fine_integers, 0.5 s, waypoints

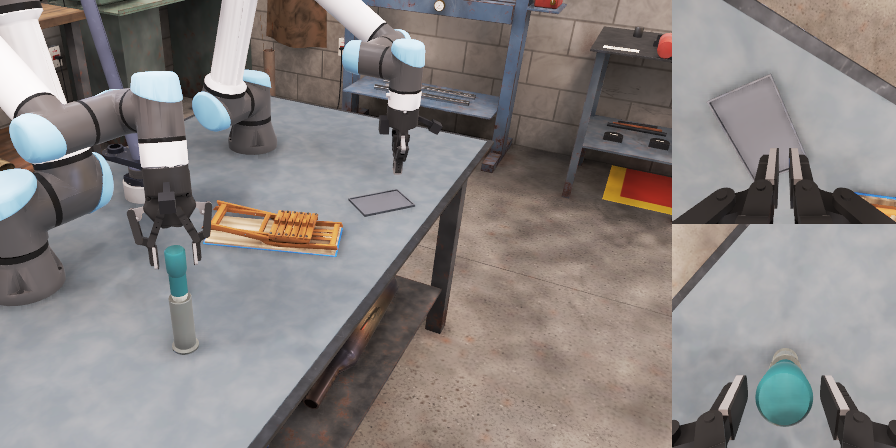R 460 -406 195, 24 -26 -94, -76 -65 -1, 57. L 601 256 131, 0 0 -100, 48 -88 0, 8. Camera 1077 -1069 772, -38 78 -51, 89 45 3
45986,-40645,19452,26858,-12430,4951,5747,60078,25606,13118,30410,7837,-81,800

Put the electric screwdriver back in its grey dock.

45798,-40481,20130,26884,-12452,4934,5617,60075,25591,13122,30400,7865,-104,900
